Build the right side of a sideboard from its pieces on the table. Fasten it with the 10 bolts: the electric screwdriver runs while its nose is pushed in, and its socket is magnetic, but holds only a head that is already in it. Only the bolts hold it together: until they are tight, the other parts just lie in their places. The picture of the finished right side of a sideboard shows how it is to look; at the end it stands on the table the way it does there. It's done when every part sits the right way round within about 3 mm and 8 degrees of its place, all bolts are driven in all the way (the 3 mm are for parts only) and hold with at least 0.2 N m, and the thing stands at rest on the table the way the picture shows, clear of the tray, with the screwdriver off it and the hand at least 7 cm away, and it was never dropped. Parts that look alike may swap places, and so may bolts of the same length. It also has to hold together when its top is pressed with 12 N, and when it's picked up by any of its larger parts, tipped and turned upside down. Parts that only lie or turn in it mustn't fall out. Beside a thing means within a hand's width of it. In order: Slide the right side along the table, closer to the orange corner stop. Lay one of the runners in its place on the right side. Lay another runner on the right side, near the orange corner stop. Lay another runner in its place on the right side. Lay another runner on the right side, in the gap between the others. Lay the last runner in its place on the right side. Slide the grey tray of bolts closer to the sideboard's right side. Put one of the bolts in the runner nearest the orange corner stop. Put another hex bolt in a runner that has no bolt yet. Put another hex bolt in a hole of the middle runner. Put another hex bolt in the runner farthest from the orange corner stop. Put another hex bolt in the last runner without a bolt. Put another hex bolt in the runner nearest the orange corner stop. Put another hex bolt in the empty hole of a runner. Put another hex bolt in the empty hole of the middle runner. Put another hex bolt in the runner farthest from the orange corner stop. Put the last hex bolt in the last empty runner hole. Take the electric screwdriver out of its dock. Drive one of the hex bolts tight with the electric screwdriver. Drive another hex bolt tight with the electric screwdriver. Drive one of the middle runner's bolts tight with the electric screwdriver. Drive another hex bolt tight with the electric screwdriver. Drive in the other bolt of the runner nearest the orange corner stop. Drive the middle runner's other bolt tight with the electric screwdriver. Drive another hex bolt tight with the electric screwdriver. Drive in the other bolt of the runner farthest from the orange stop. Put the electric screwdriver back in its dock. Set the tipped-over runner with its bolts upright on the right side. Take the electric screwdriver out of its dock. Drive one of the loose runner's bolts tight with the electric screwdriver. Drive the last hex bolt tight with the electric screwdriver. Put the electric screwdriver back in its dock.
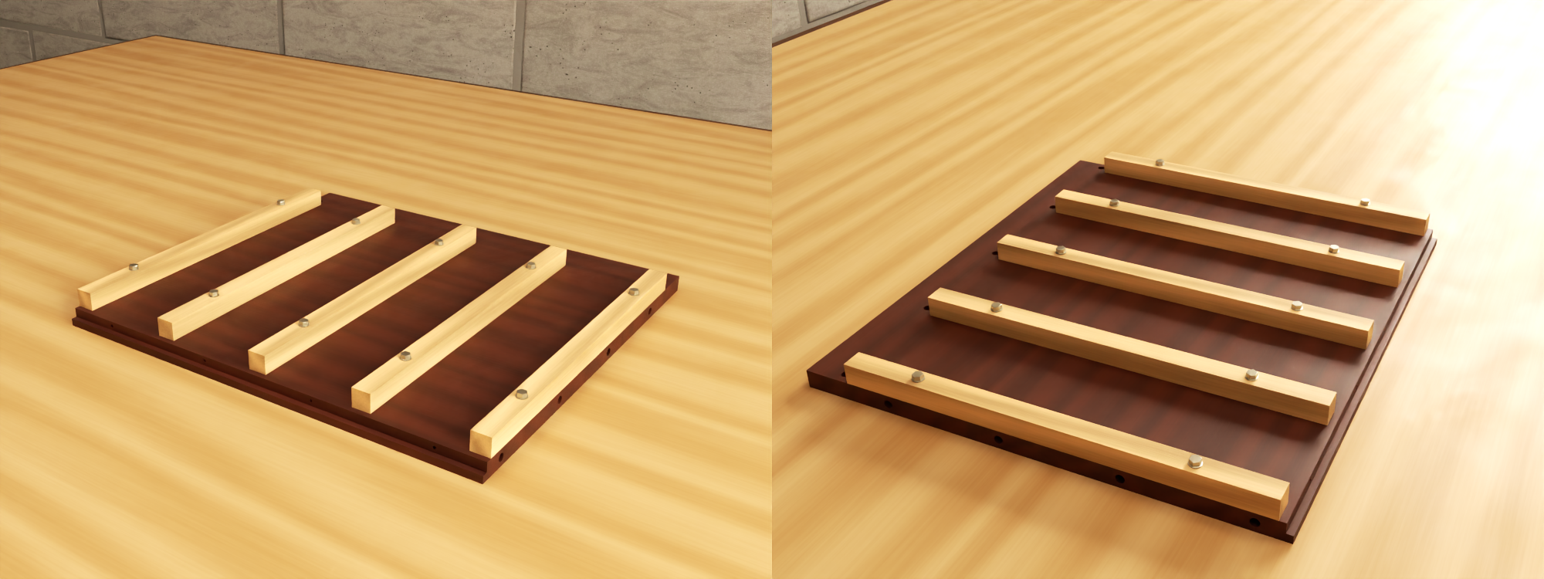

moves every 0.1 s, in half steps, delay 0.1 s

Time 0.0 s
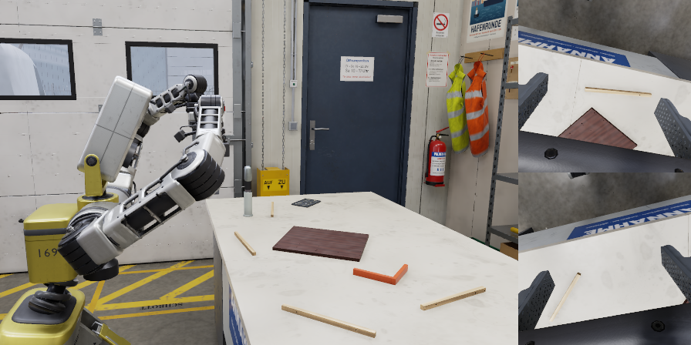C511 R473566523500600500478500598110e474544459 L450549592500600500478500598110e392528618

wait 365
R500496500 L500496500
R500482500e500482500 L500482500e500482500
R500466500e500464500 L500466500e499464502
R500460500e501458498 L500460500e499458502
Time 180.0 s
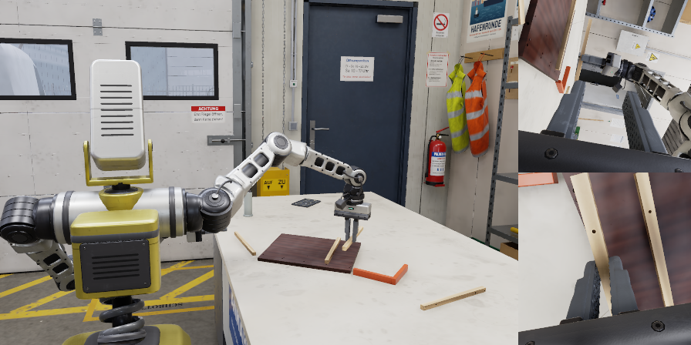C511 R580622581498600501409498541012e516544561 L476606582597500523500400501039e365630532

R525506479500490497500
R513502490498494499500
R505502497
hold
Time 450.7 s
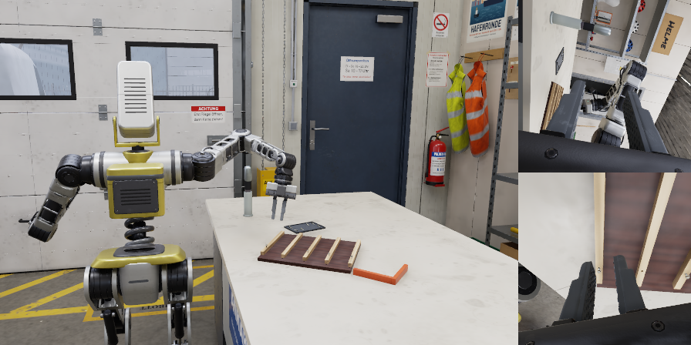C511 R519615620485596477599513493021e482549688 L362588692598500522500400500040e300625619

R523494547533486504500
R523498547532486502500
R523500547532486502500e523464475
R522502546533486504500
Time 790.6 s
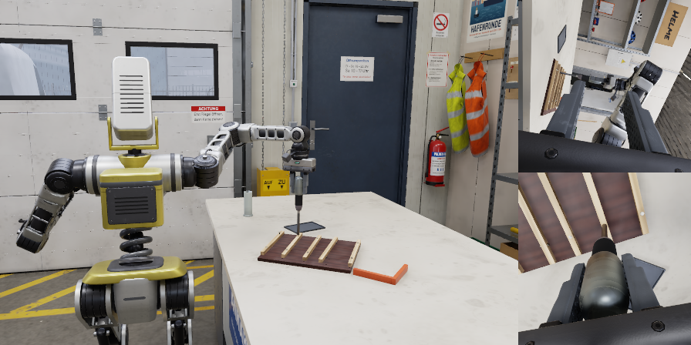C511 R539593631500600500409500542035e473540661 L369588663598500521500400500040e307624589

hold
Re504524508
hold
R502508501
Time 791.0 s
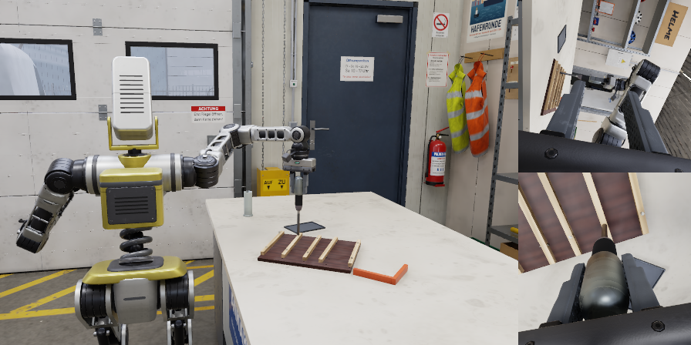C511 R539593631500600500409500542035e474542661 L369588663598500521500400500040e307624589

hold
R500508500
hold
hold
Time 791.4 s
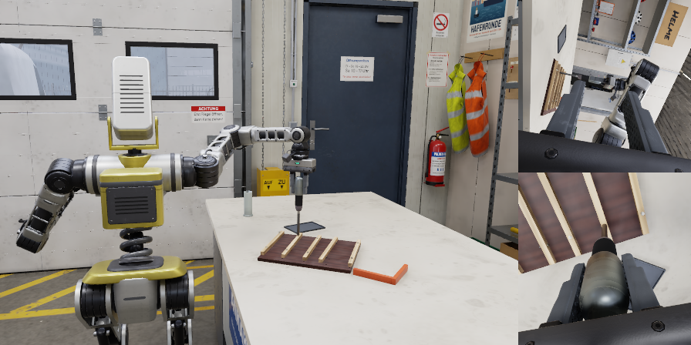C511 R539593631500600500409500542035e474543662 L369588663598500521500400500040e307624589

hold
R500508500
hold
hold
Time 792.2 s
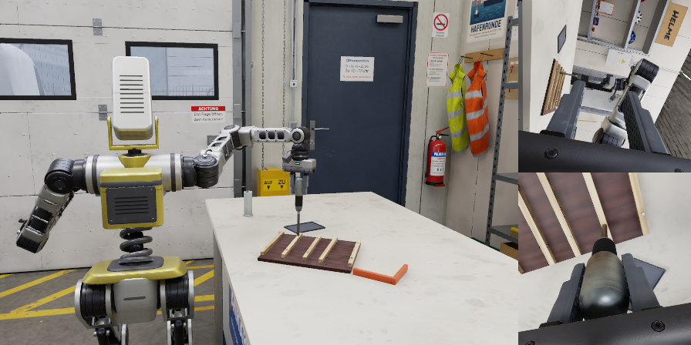C511 R539593631500600500409500542035e474543662 L369588663598500521500400500040e307624589

hold
R502510501
hold
R500508500
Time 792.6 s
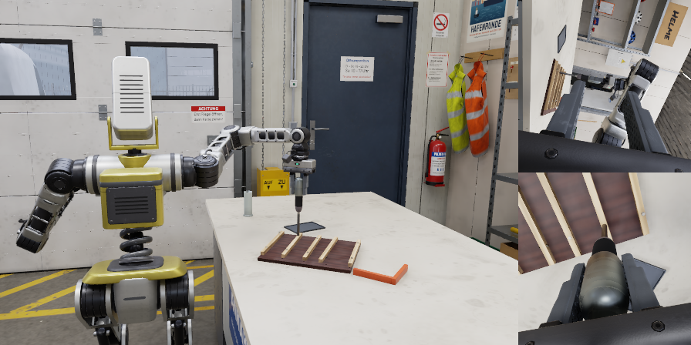C511 R539594631500600500409500542035e474543662 L369588663598500521500400500040e307624589

hold
hold
R502510501
hold
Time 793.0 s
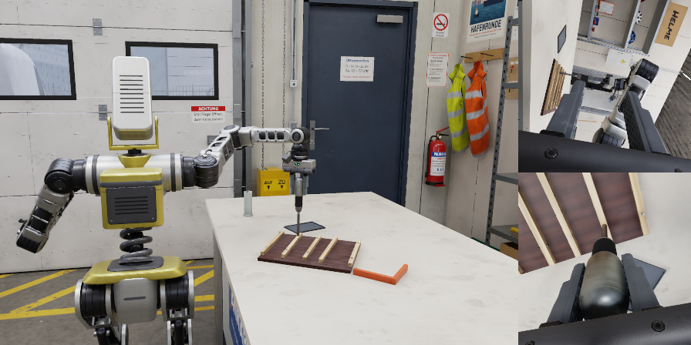C511 R539594631500600500409500542035e474543662 L369588663598500521500400500040e307624589

R500508500
R500508500
hold
hold
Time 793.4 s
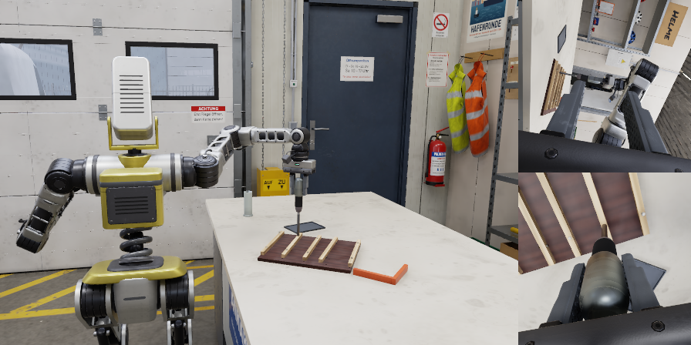C511 R539594631500600500409500542035e474543662 L369588663598500521500400500040e307624589

R500510500
hold
hold
hold
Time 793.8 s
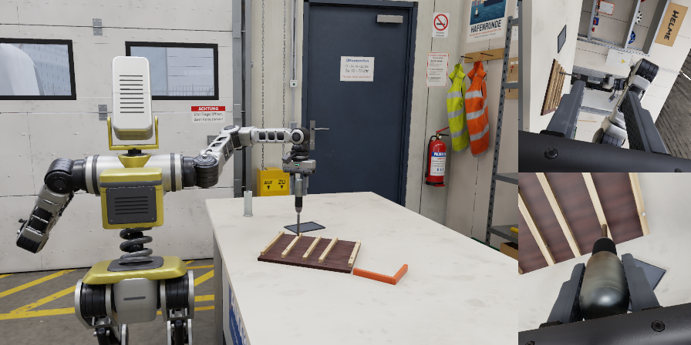C511 R539594631500600500409500542035e474543662 L369588663598500521500400500040e307624589

R502510501
hold
hold
R500510500
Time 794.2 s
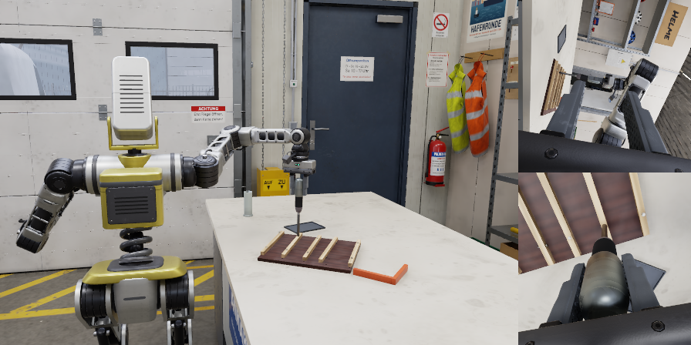C511 R539594631500600500409500541035e474543662 L369588663598500521500400500040e307624589

hold
hold
hold
hold
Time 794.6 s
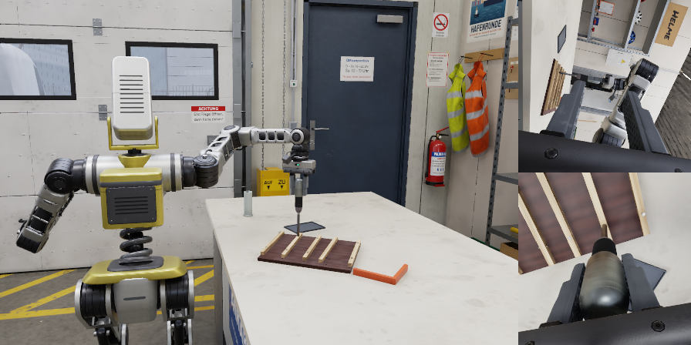C511 R539594631500600500409500542035e474544662 L369588663598500521500400500040e307624589

hold
hold
hold
hold
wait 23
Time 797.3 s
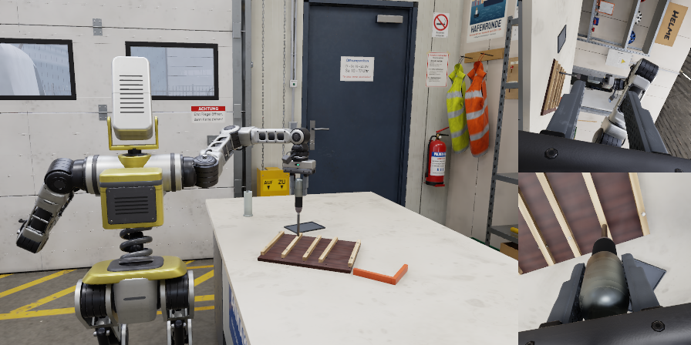C511 R539594631500600500409500542035e474544662 L369588663598500521500400500040e307624589

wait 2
R500506500
R500500500
R500498500500496500500
R500498500500492500500
R500482500500492500500
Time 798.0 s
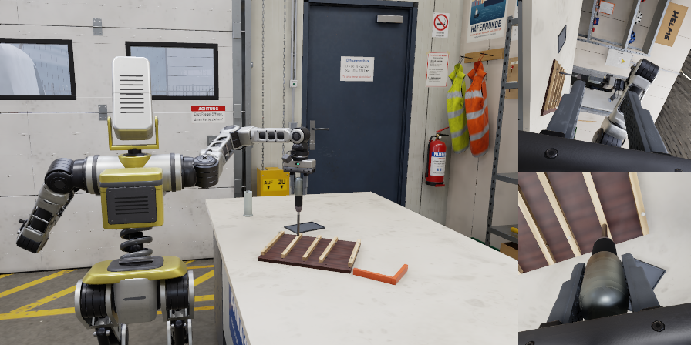C511 R539593631500600500409500541035e474543662 L369588663598500521500400500040e307624589

R500458500
R495454503500500500500
R485478509
R470496514500502500500
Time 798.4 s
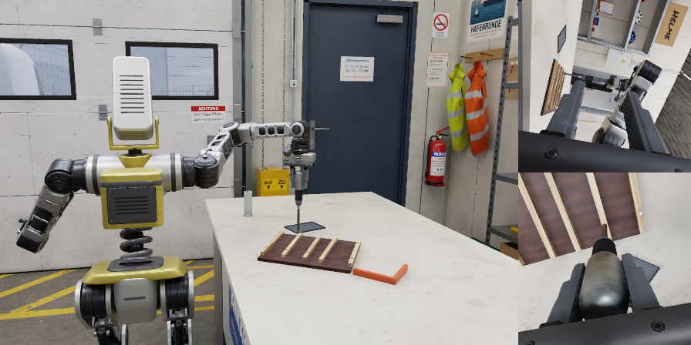C511 R538587631500600500407500538035e473540661 L369588663598500521500400500040e307624589

R454498522500504500500
R445496527500504500500
R443496529500504500500
R453498523499504502500
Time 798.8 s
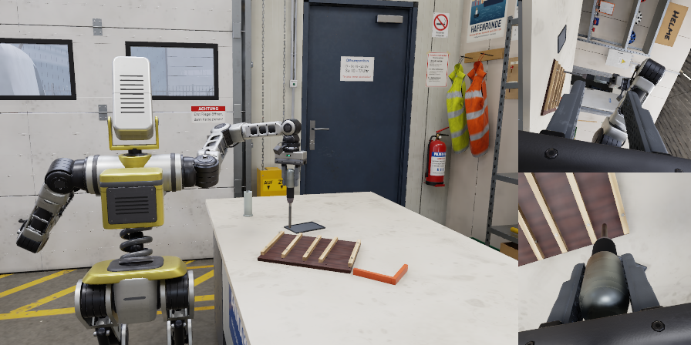C511 R529586636500600500408500540035e463542663 L369588663598500521500400500040e307624589

R467498515
R482500506500502500500
hold
hold
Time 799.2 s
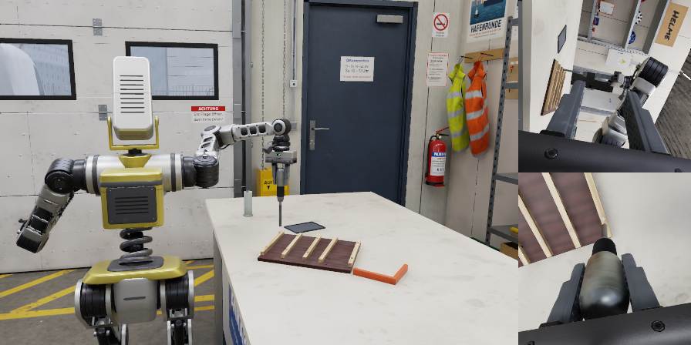C511 R522586640500600500409500542035e455544664 L369588663598500521500400500040e307624589

R500498500
hold
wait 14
R498502496
R498506493
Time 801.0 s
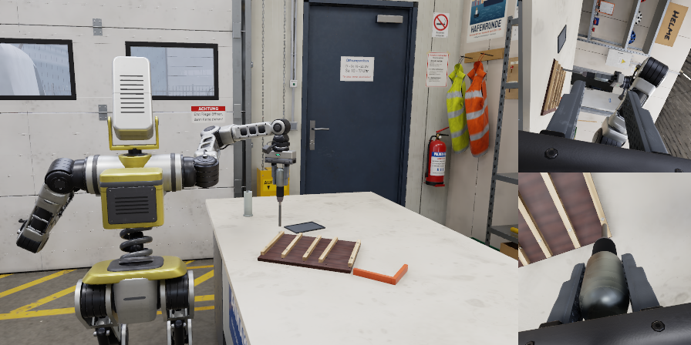C511 R522586640500600500409500542035e455544664 L369588663598500521500400500040e307624589

R498508493
R498508493
R498506493
R498506493
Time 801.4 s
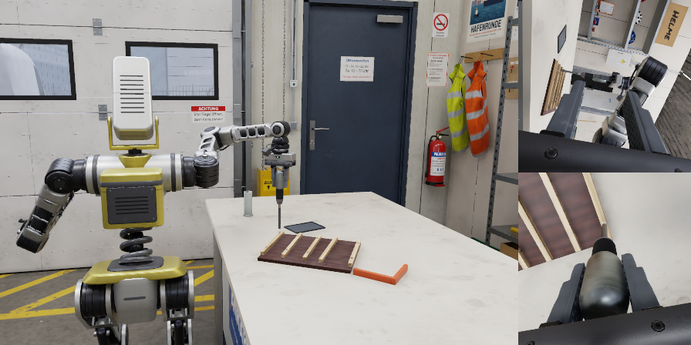C511 R521589638500600500409500542035e455545664 L369588663598500521500400500040e307624589

R500506497
R500504500
R500502500
R498502499
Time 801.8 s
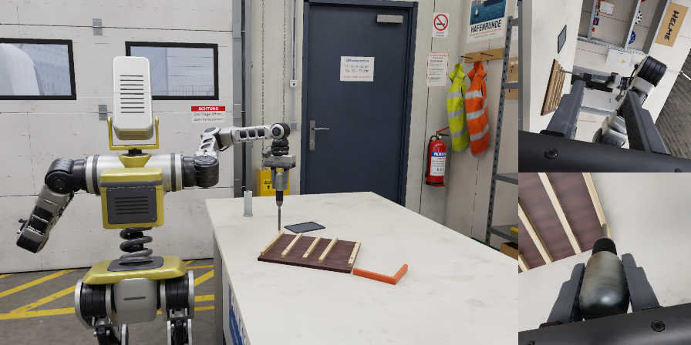C511 R521590637500600500409500542035e455546665 L369588663598500521500400500040e307624589

R500502500
R500502500
hold
R500502500
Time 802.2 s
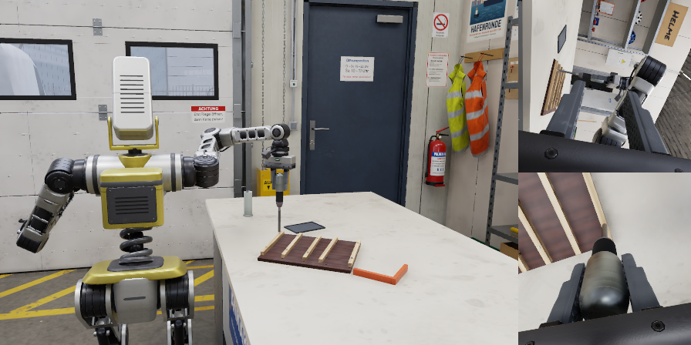C511 R521591637500600500409500542035e455546665 L369588663598500521500400500040e307624589

R500502500
R500502500
R500498500
hold
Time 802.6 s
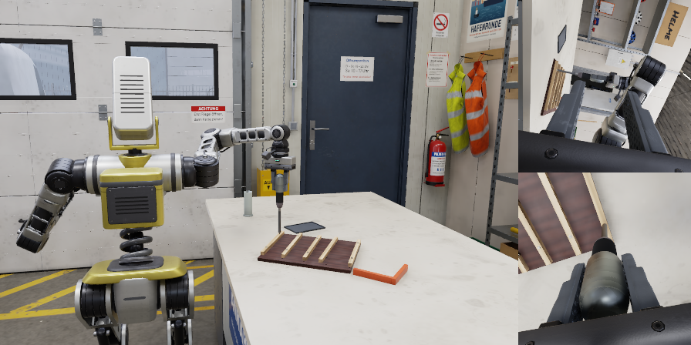C511 R521592637500600499409501542035e455546665 L369588663598500521500400500040e307624589

hold
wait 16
R500502500
R500508500
R498510499
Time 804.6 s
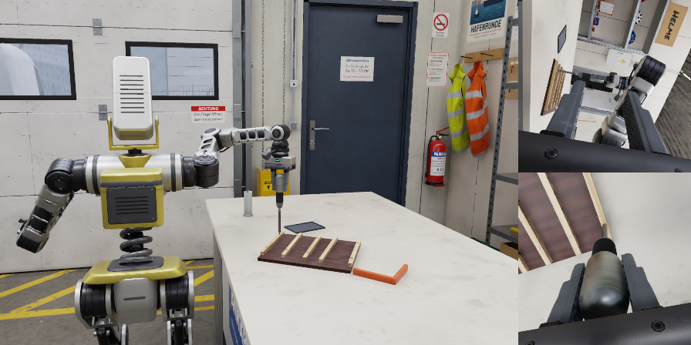C511 R521592637500600500409501542035e455546665 L369588663598500521500400500040e307624589

R498512499
R500510500
hold
R500508500
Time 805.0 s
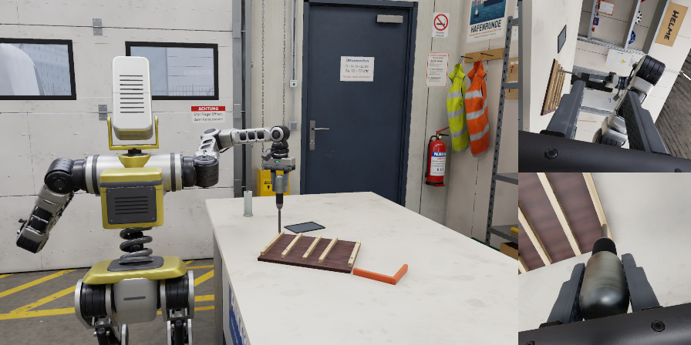C511 R521593637501600500409501542035e455547665 L369588663598500521500400500040e307624589

hold
hold
R500508500
hold
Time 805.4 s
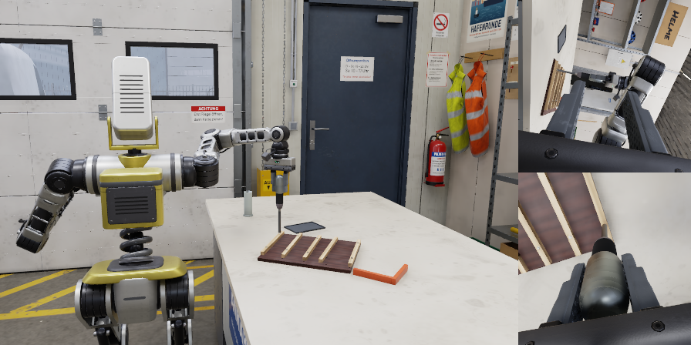C511 R521593637501600499409501542035e455547665 L369588663598500521500400500040e307624589

hold
R500508500
hold
hold
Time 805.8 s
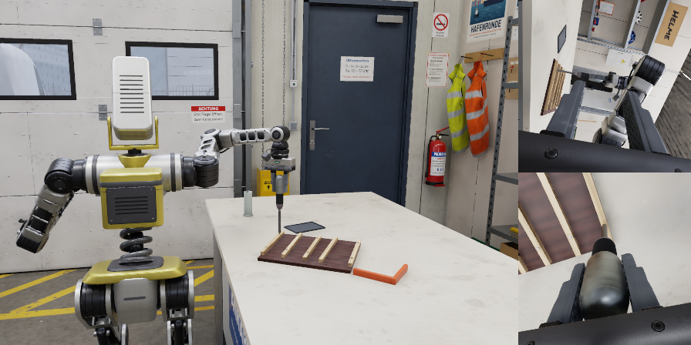C511 R521593637501600499409501542035e455547665 L369588663598500521500400500040e307624589

hold
Re508528506
R500508500
hold
